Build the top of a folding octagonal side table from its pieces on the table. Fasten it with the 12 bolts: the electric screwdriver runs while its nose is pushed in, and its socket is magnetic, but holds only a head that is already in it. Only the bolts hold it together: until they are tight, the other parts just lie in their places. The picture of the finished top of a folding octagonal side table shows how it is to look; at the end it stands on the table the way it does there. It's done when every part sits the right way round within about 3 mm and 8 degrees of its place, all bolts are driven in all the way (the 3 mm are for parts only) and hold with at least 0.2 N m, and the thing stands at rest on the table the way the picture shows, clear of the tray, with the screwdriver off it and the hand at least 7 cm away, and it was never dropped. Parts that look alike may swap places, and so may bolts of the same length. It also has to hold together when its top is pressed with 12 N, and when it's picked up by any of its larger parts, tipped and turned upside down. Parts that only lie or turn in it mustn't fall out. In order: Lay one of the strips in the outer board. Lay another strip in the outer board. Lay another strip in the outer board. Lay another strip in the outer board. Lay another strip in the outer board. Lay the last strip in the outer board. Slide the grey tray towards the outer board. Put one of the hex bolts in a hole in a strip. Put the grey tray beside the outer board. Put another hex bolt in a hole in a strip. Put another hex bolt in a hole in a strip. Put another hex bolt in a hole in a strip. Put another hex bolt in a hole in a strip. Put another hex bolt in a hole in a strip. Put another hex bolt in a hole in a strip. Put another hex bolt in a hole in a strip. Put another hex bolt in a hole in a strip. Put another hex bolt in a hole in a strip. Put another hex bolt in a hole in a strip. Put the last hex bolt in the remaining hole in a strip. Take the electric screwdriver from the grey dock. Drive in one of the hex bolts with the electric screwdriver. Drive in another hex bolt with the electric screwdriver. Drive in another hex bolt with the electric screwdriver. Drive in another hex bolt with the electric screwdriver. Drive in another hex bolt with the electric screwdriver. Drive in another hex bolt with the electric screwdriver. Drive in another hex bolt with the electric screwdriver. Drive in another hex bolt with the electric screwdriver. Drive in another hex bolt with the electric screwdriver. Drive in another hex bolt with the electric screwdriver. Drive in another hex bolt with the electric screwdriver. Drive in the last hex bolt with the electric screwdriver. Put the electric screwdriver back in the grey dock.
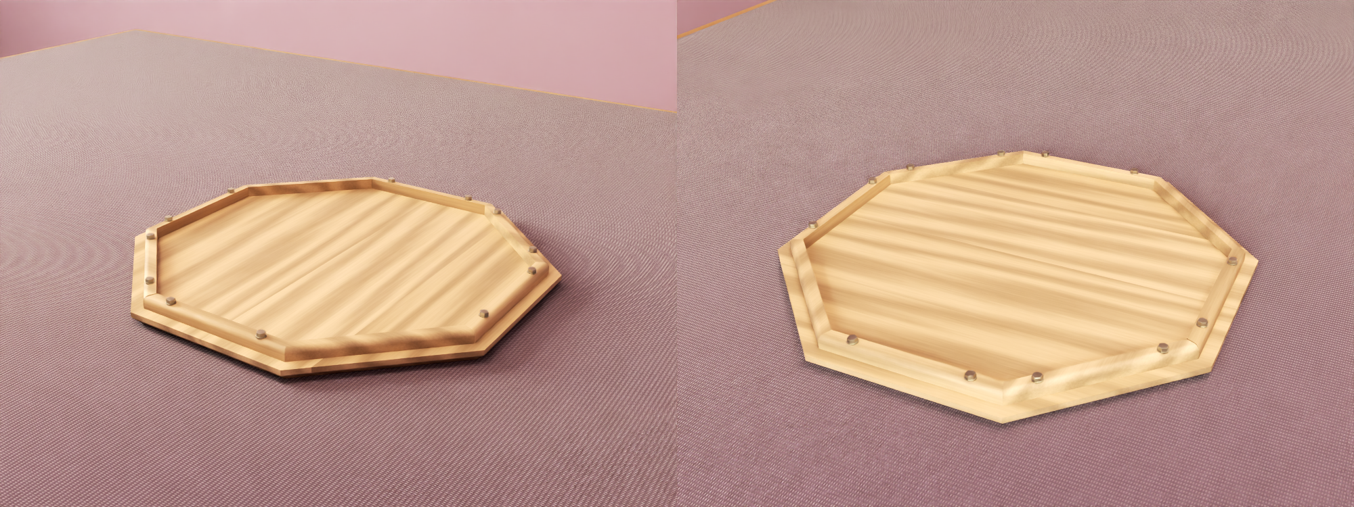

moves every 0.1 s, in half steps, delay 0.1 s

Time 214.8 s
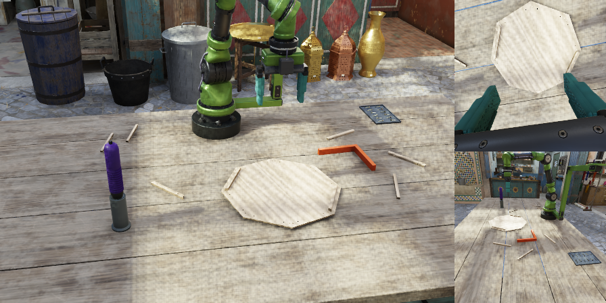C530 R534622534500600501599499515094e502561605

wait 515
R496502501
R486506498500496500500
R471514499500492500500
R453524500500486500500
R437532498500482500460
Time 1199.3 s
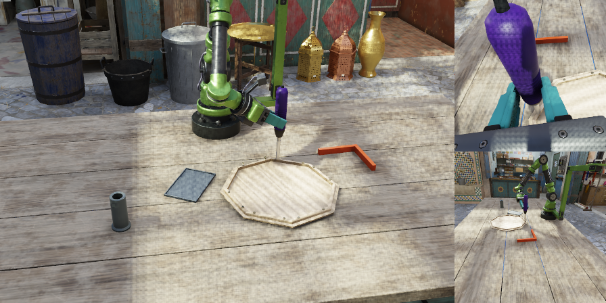C530 R540653569577554533539500408033e496562600

R525502514486500527500
R527504516486500529500
R529506515486500529500
R529508515486500529500
R527508514486500525500
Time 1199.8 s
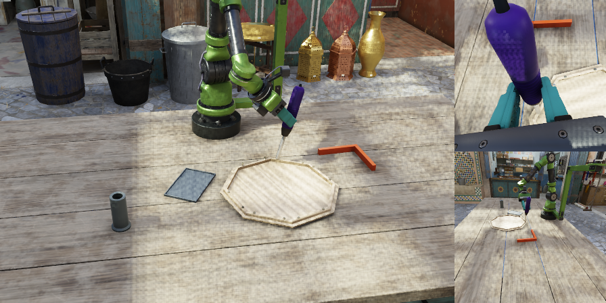C530 R548654573561576525540498408033e497558613

R522506511487500520500
R513500506492500512500
R505492503
R498486502
R496480501
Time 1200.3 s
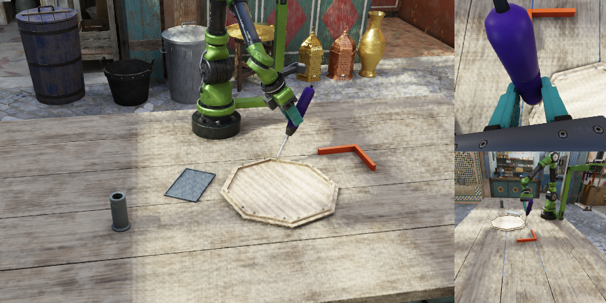C530 R552654575550585518540496408033e496557619

R487470496503500495500
R474464492508500488500
R466470491508500485500
R464484492508500485500
R470498493506500489500
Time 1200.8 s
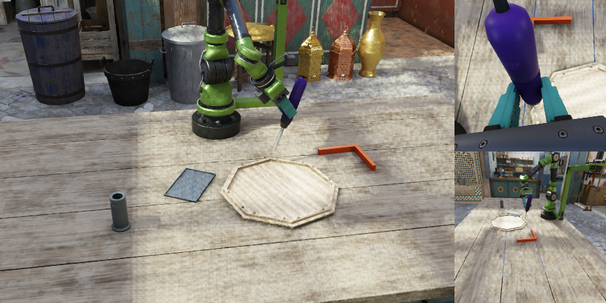C530 R546647574557579522540497408033e494557622

R479508495505500491500
R489512498503500495500
R496512499
R498508498
R498504500
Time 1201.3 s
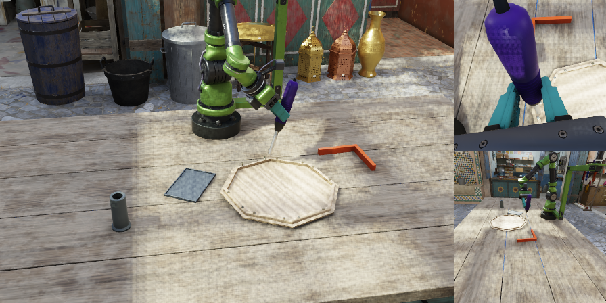C530 R542650573561576524540498408033e494557618

R500502500
hold
hold
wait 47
R496500499
R489500498
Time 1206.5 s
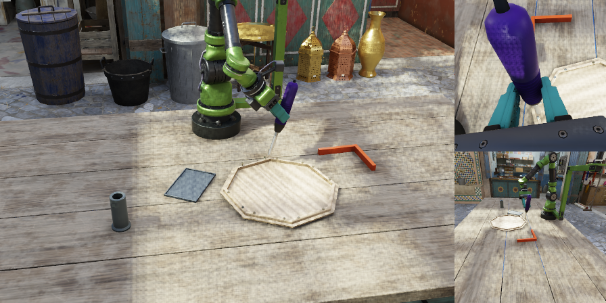C530 R542651573561576524540498408033e494558618

R486500498
R488500498
R491502497
R498502498
R500502500
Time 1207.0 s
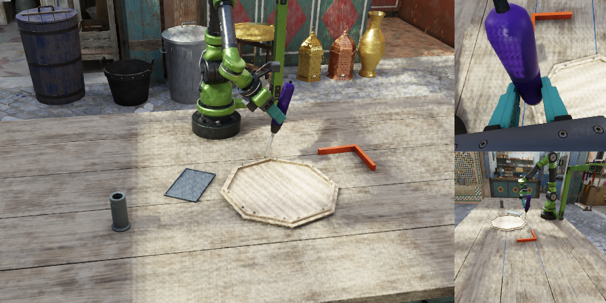C530 R539651572561576524540498408033e494558617

R500502500
R500502500
R498500498
R496500499
hold
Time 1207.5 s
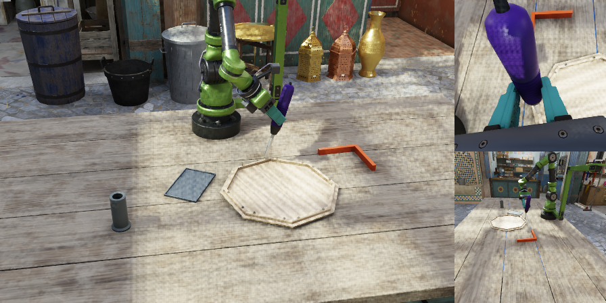C530 R539652572561576524540498408033e494558616

R491498497503500493500
R481494493509500482500
R474492488512500476500
R475494486514500475500
R475496486514500475500
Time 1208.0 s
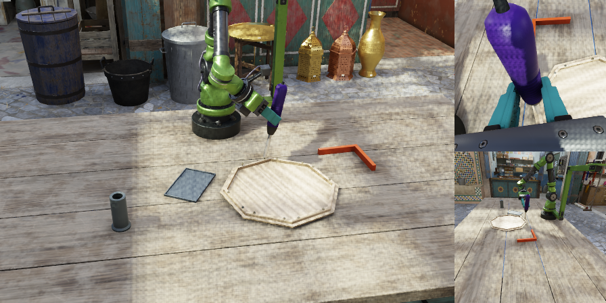C530 R535651571568567528539498408033e495559611

R475496486512500476500
R480498489509500482500e502516453
R491498493505500491500
hold
hold
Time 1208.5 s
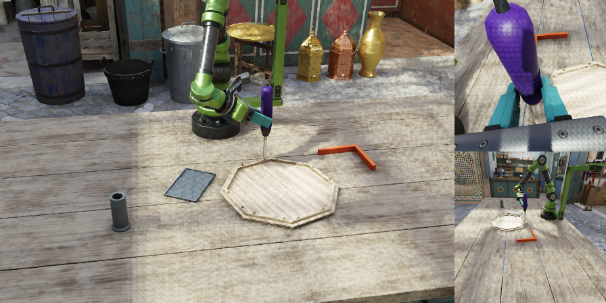C530 R530651568579551534539500408033e495563598

hold
hold
R500500500
hold
R500500500
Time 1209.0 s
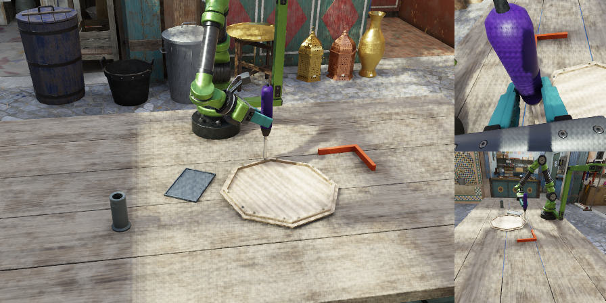C530 R530651568579551534539500408033e495563598

R500502500
R500504502
R502506502
R502506500
R502508500
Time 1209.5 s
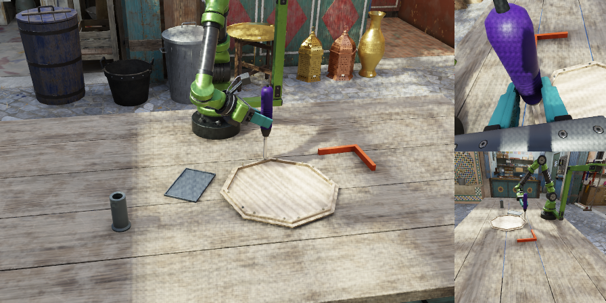C530 R530652568579551534539500408033e495563598

hold
R500506500500500500500
hold
hold
hold
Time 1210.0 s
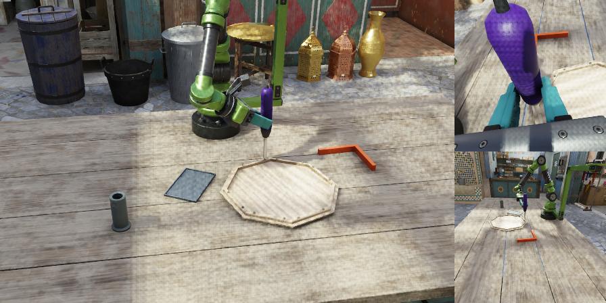C530 R529652568579551534540500408033e495563597

R502506502
hold
hold
hold
hold
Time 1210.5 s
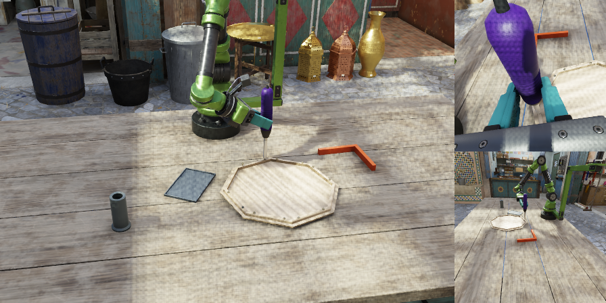C530 R530652568579551534540500408033e495563597

hold
hold
hold
R500506502
hold
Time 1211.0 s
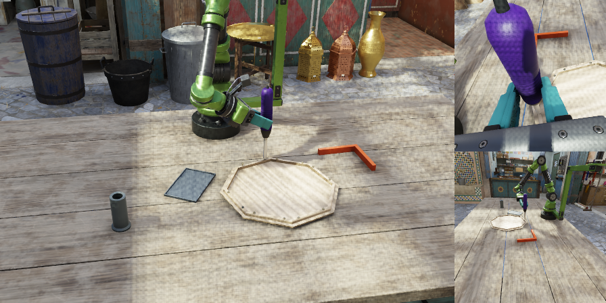C530 R530652568579551534540500408033e495563597

hold
hold
R500506502
hold
R500506500
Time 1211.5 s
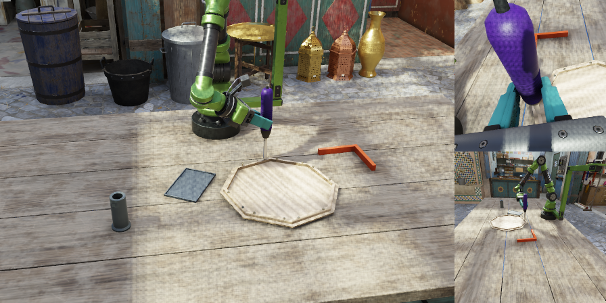C530 R530653568579551534540500408033e495563597

hold
hold
R502506502
hold
R500506502
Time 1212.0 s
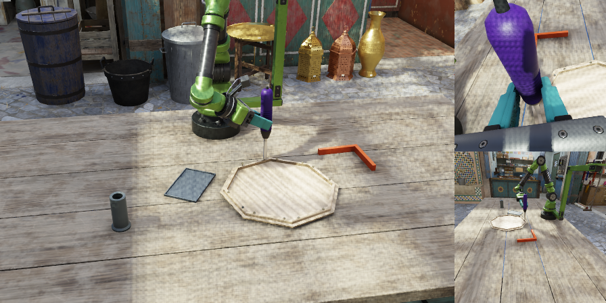C530 R530653568579551534539500408033e495564596

hold
hold
hold
hold
R500506502
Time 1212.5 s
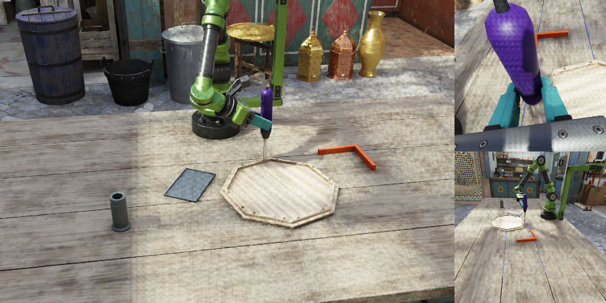C530 R530653568579551534540500408033e495564596

hold
hold
hold
R500506500
hold
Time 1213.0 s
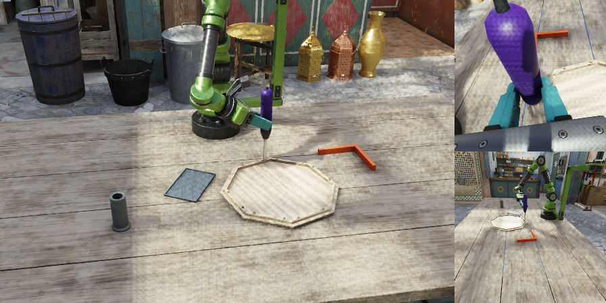C530 R529653568579551534540500408033e495564596

hold
hold
hold
hold
R500506502
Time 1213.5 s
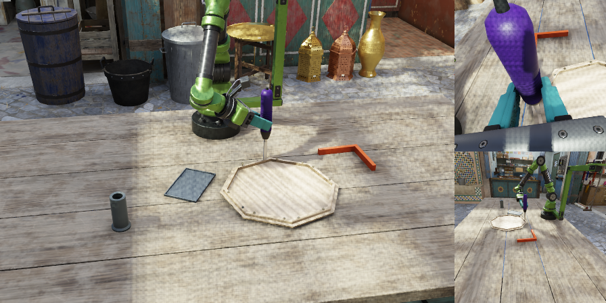C530 R529653568579551534540500408033e495564596

hold
hold
hold
hold
hold
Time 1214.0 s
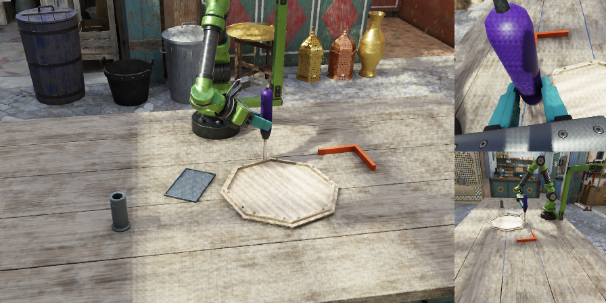C530 R530654568579551534540500408033e495564596

hold
hold
hold
hold
hold
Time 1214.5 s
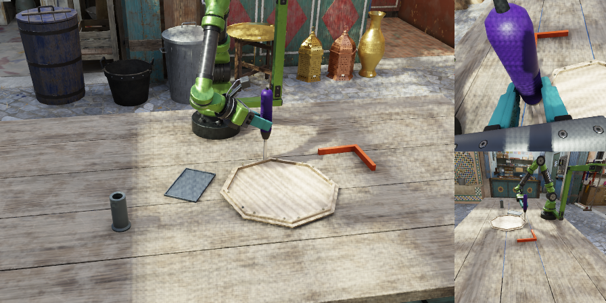C530 R530654568579551534540500408033e495564596

hold
hold
hold
hold
hold
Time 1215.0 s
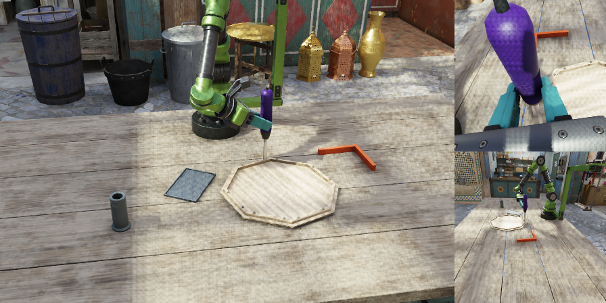C530 R529654568579551534540500408033e495564596

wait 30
R500504500
R502500500
R504496501498500502500
R507496503497500505500
R511498506494500511500
R518502511491500518500
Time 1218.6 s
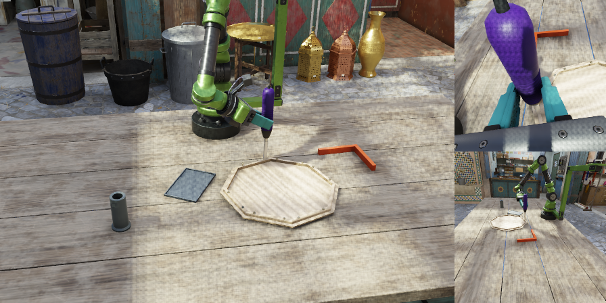C530 R530653568577554534540500408033e496563598

R525504514487500522500
R527506516486500527500
R527506518486500527500
R525510518486500527500
R525510516486500527500
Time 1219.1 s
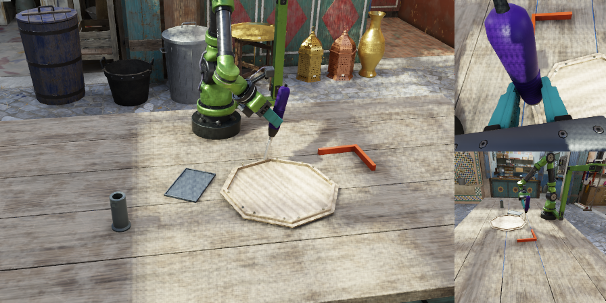C530 R538654572562574525540497408033e496558613

R522510513487500522500
R516506510492500515500
R507498505497500507500
R502488502
R500478500
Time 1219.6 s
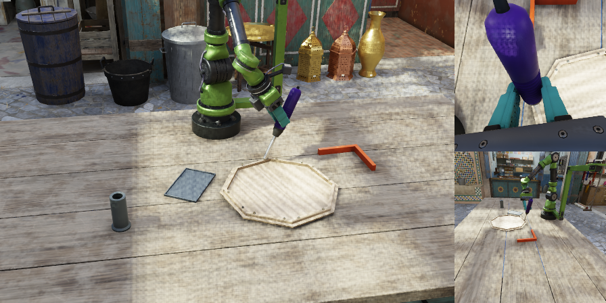C530 R542655575550585518541496409033e494557621

R493470493502504498500
R479466483501508494500
R463468474500512488500
R446476466499516482500
R440488465501518482500
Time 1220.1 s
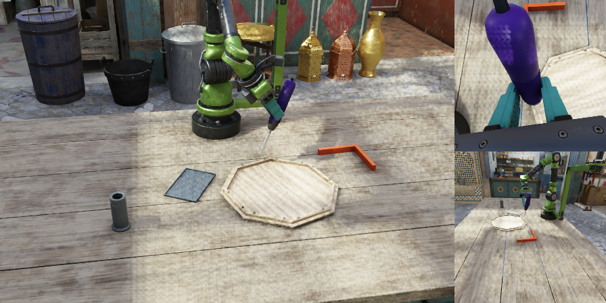C530 R536648570556581515534494406033e491557625

R447496472502516486500
R460504480500512490500
R474510488499508494500
R485512494499504496500
R493512497
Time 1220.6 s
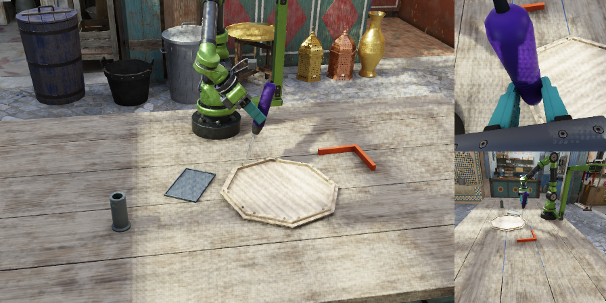C530 R524648565566575508522491403033e491557621

R498510500
R500508500502502500500
R500504500
hold
hold
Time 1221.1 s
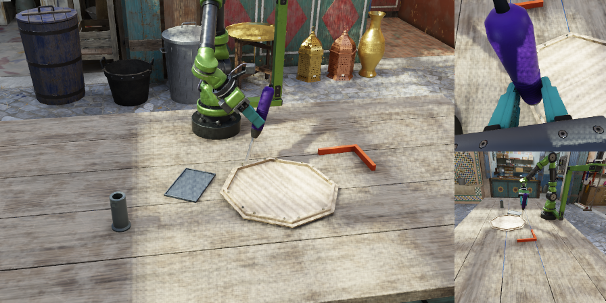C530 R524651564566574508521492403033e492557619

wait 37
R496498499
R489500496
R487500494
R489500494
R493502497
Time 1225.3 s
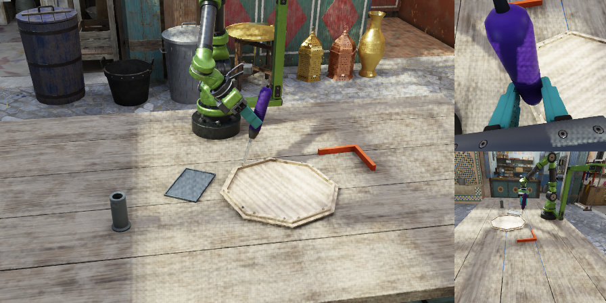C530 R522651564566574508521491403033e492558618

R498502498
R500502500
R500502500
R498502500
R496500499
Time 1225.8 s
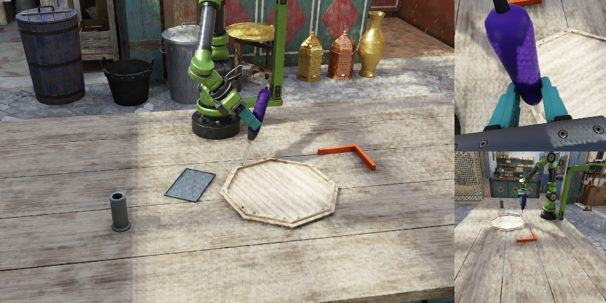C530 R521652563566575508521492403033e492558617

R495500497
hold
R489498496503500491500
R478494491509500482500
R474494488512500476500
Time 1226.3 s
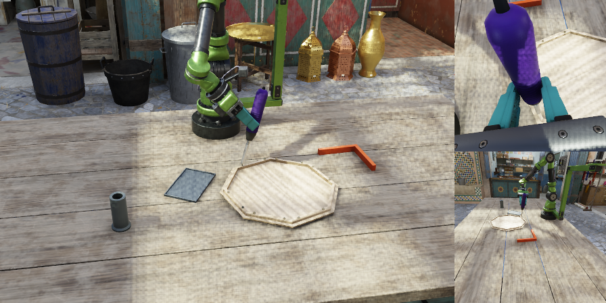C530 R519652562570571509520492402033e492558615

R475496486512500476500
R475496486514500475500
R475498486514500477500
R482500491510500484500
R491500497503500493500
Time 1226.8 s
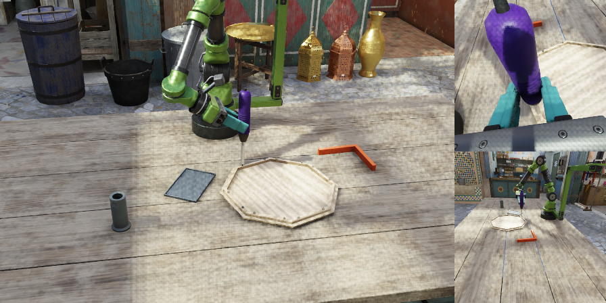C530 R513651559583553517520500402033e491563597

hold
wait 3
R500502500
R500504500
R500506500
R502506500
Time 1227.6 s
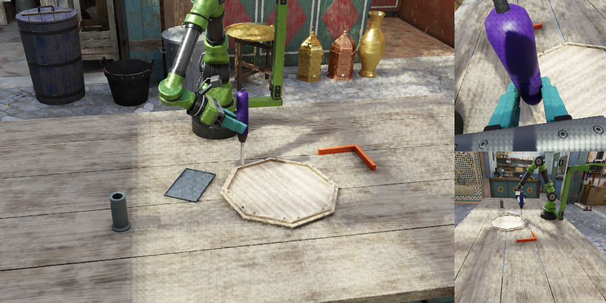C530 R512651558584551517520500402033e490565594

R502508500
hold
R502506500
R502506500
hold
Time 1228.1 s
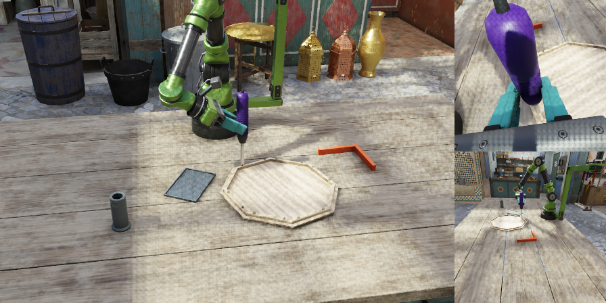C530 R512652558584551517520500402033e491565593

hold
R502506502
hold
hold
hold
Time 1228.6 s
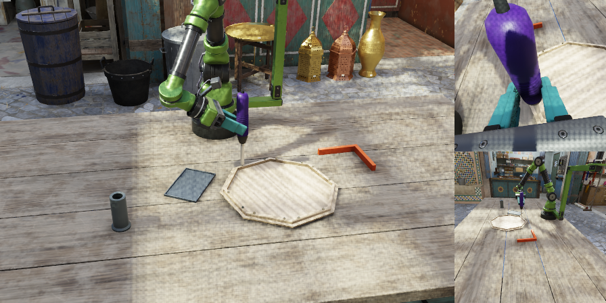C530 R512652558584551517520500402033e491565593

hold
hold
R500506500
hold
hold
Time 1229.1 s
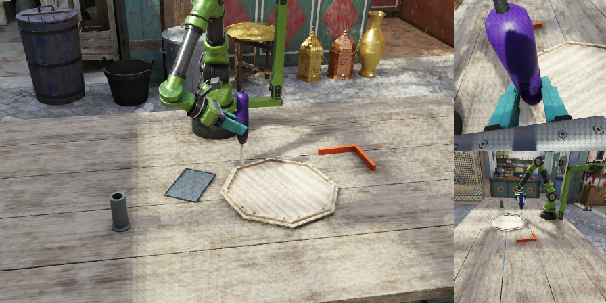C530 R512653558584551517520500402033e490565593

hold
R502504502
hold
hold
R502506500
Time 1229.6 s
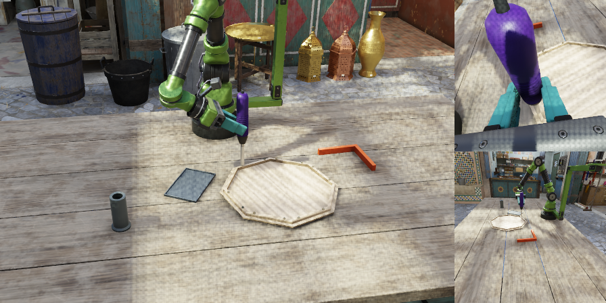C530 R512653558584551517520500402033e490565593

hold
hold
R500506502
hold
hold
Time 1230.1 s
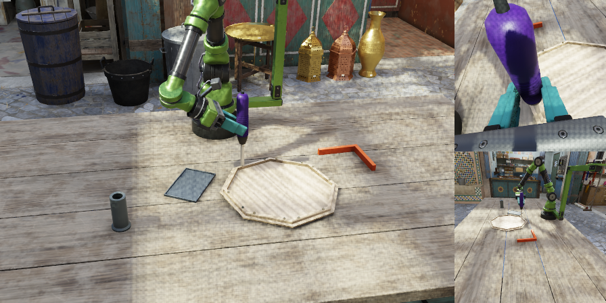C530 R512653558584551517520500402033e491565593

hold
hold
hold
R502506502
R502506500
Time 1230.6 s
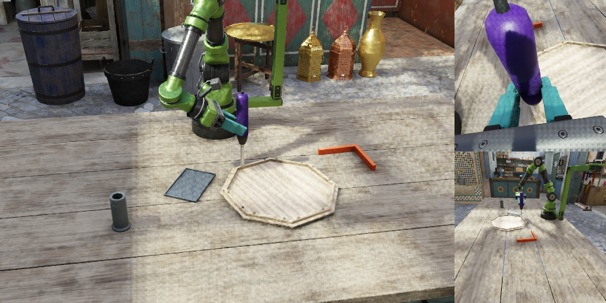C530 R512653558584551517520500402033e490565593

hold
hold
hold
hold
hold
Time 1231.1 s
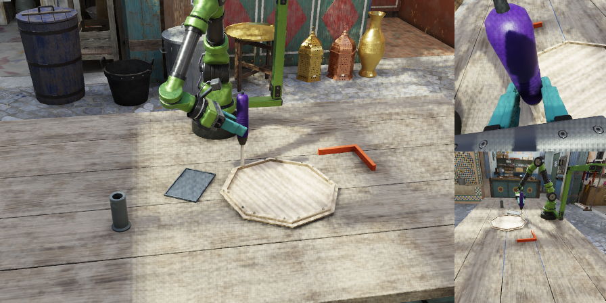C530 R512653558584551517520500402033e491565593

R500506500
hold
hold
hold
hold
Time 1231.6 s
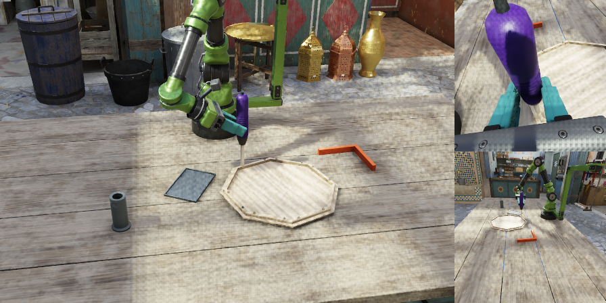C530 R512653558584551517520500402033e490565592

hold
R500506502
hold
hold
hold
